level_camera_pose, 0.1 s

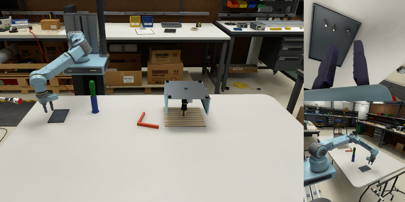R -616 727 1174, 8 99 -10, -77 0 -63, 25. Base. Camera 811, 0 49 87, 100 -1 0
R346682543508599490423500437025 B500500500

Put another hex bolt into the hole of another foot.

R347690543502600498431500428025
